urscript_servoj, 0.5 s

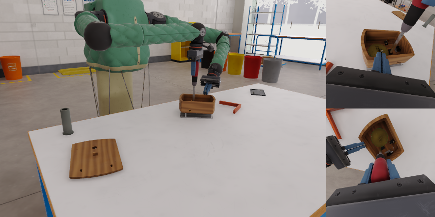R joints 85 17 -88 108 -94 92 -118, 633 141 225, -1 0 -100, 49 -87 0, 35. L joints 58 73 -86 124 -88 11 -28, 641 227 105, 45 -77 -46, -87 -50 0, 2. Torso joints 680. Camera 1578 -705 477, -78 53 -34, 56 83 1
servoj([1.4849, 0.2931, -1.5376, 1.8849, -1.6482, 1.5997, -2.0599]) # right
rq_move(173) # right
servoj([1.0053, 1.2685, -1.5063, 2.1592, -1.5357, 0.1963, -0.4919]) # left
rq_move(251) # left
set_torso([0.680])

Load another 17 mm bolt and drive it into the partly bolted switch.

servoj([1.5714, 0.2872, -1.4552, 1.8815, -1.5375, 1.6751, -2.0532]) # right
rq_move(253) # right
servoj([1.0100, 1.2671, -1.5085, 2.1595, -1.5520, 0.2040, -0.4706]) # left
rq_move(254) # left
